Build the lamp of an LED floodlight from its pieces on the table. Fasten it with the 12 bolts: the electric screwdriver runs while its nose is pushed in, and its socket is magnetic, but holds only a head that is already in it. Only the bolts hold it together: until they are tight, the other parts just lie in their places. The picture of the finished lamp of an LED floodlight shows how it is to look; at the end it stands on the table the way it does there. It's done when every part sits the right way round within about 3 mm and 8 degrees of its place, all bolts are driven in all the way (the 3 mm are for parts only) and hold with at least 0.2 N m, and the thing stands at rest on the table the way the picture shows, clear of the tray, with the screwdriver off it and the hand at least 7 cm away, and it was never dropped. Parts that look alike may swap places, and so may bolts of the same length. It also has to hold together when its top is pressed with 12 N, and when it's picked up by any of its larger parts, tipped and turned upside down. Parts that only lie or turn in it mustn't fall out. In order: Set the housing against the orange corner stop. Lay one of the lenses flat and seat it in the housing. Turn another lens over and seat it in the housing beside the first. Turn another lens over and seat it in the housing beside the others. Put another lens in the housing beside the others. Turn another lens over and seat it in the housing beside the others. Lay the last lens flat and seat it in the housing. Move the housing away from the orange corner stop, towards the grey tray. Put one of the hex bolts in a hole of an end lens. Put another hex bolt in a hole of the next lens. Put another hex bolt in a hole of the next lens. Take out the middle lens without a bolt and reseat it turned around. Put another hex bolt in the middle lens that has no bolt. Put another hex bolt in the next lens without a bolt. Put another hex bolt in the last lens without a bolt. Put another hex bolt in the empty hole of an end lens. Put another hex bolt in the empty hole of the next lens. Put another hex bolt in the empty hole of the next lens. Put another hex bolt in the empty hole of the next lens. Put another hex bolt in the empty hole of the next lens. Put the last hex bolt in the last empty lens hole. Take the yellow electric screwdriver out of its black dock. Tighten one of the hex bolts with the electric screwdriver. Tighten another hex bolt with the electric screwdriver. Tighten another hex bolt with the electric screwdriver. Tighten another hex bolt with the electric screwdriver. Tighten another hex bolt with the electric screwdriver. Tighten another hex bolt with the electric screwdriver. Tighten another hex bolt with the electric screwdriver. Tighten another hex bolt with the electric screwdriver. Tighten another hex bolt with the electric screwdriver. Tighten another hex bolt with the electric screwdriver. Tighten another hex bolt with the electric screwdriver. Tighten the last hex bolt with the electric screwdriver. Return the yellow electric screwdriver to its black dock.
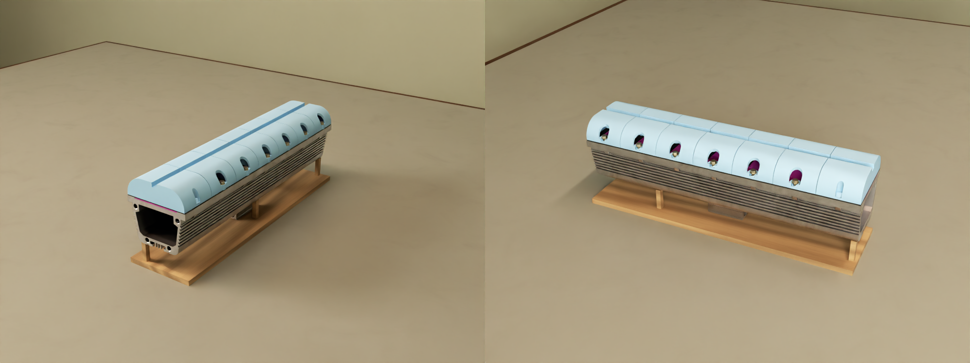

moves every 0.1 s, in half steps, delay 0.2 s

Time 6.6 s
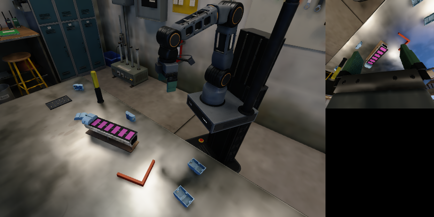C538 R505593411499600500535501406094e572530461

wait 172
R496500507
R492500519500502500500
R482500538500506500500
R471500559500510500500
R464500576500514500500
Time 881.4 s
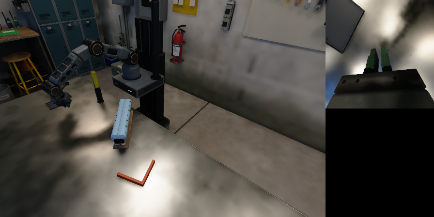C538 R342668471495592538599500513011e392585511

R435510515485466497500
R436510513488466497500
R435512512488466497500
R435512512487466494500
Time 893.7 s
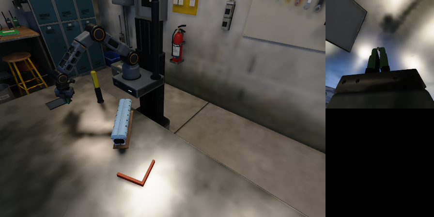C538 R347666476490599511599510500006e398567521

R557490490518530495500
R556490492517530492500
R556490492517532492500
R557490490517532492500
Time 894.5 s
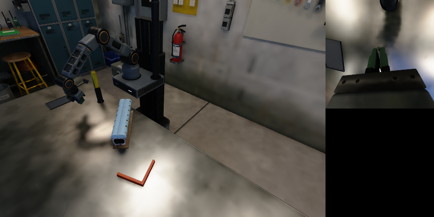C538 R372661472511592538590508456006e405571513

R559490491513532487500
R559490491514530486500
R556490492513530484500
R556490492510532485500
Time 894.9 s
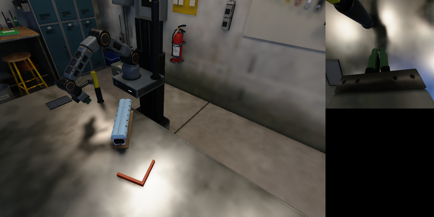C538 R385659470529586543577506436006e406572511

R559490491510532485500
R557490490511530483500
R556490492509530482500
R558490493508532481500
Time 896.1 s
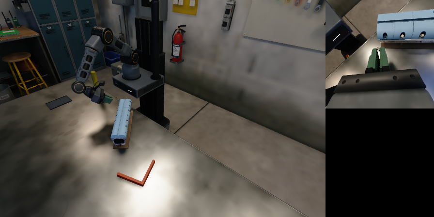C538 R424653464581556516518502402006e411567513

R526512498500510493500
R514518500
hold
hold
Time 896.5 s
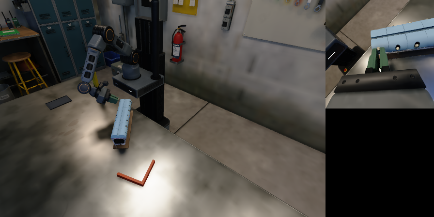C538 R432654463587549506507501400006e412567512

hold
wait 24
R500502500
R499508497
R499512497
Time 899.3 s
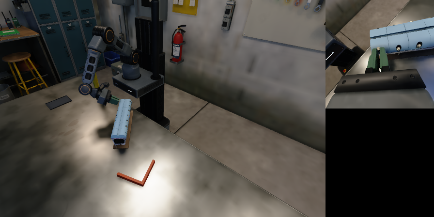C538 R432655463587549506507501400006e412568512

R499510497
R500508500
R500506500
R500504500
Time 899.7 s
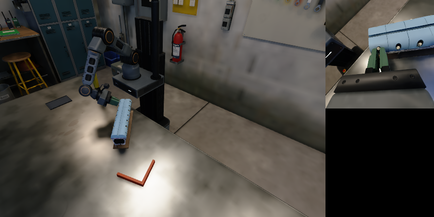C538 R432657463587549506507501400006e412569511

R500502500
hold
hold
hold
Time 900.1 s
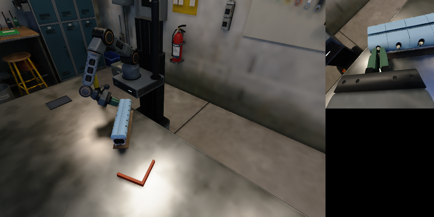C538 R432658463587549506507501400006e412569511

hold
hold
hold
R500500500500500500514
R500500500500500500505
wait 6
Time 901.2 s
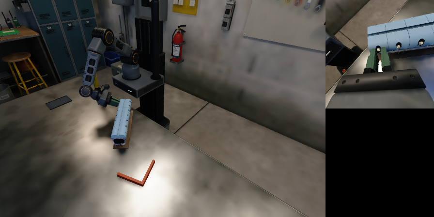C538 R432658463587549506507501400011e412569511

hold
hold
hold
hold
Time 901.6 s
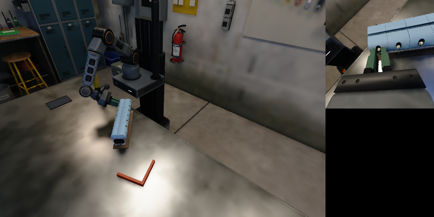C538 R432658463587549506507501400011e412569511

hold
hold
hold
hold
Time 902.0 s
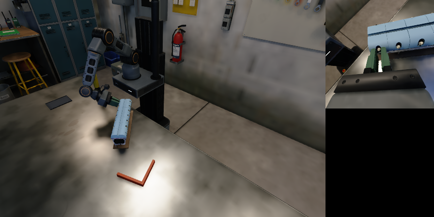C538 R432658463587549506507501400011e412569511

hold
hold
hold
hold
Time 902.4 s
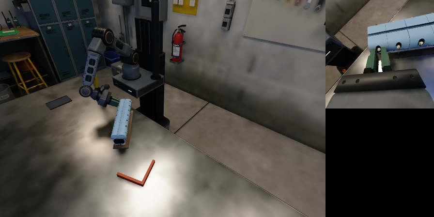C538 R432658463587549506507501400011e412569511

hold
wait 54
R496492499
R489480498500500500540
R479462496500500507540
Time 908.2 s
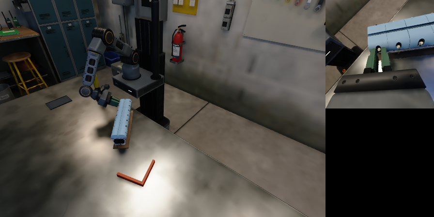C538 R432658463587549506507501400011e412569511

R469446492498500513540
R459432492498500521540
R450424493499500526537
R441422499497500529500
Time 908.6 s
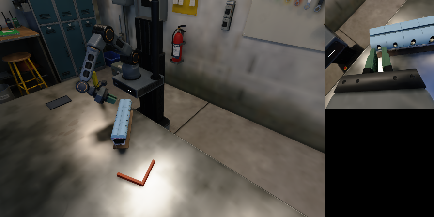C538 R426648461583556506507501400023e413563517

R433426506498500532500
R432430520499500533500
R432434534498500535500
R435440551497498534500
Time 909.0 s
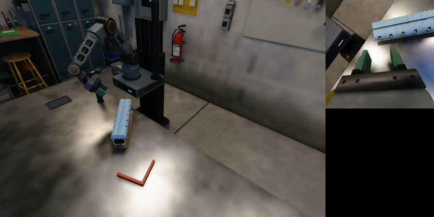C538 R413631462568574505506501400055e415555527

R439446563497498534500
R446454574498500535500
R455460583499500533500
R464472587498498532500
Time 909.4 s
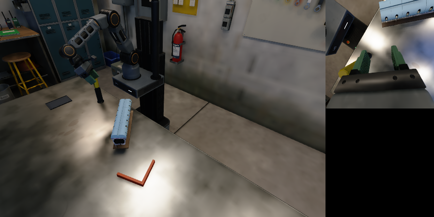C538 R399618474546589503506500400055e421547542

R472482585499498531500
R482490567500500522500
R490496544500500514500
R494500523
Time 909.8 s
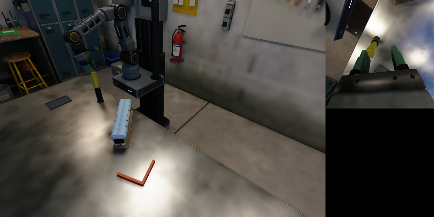C538 R391612492524597501506500400055e430542557

hold
hold
hold
hold
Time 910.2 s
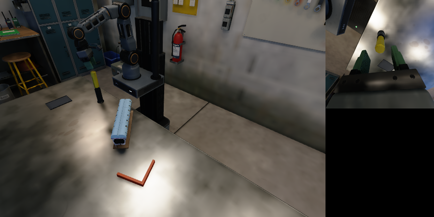C538 R390612497520598501506500400055e432542559

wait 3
R500496500
R500486500e500486500
R500472500e500470500
R500462500e500458500
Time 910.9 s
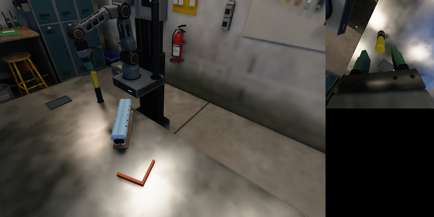C538 R390611496520598501506500400055e432541559

R500452500e500448500
R500444500e500440500
R500436500e500432500
R500434500e498422499
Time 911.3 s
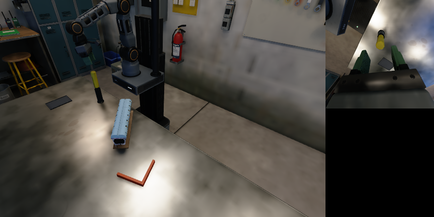C538 R390602496520598501506500400055e432531559

R500436500e498414496
R500438500e496408495
R500446500e494406494
R500458500e494410494
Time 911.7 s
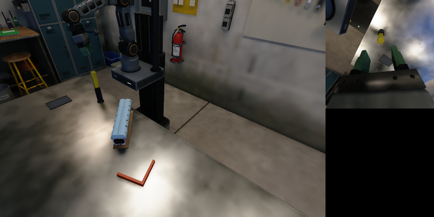C538 R390587496520598501506500400055e433521560

R500470500e494420494
R499482502e494434494
Re496454495
R500500500
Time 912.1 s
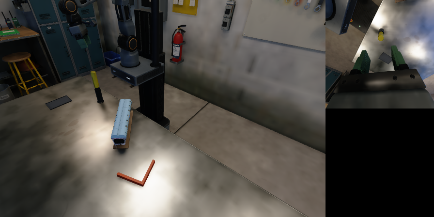C538 R390578496520598501506500400055e432511560

hold
hold
hold
hold
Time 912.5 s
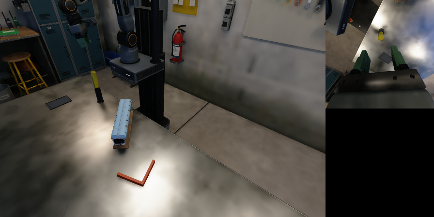C538 R390578496520598501506500400055e432508559

R500498500
hold
R500500500
R500510500
R500522500
R500542500
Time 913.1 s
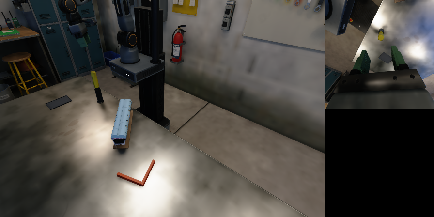C538 R390578496520598501506500400055e432508559

R500560500
R499574502
R499582502
R499578502
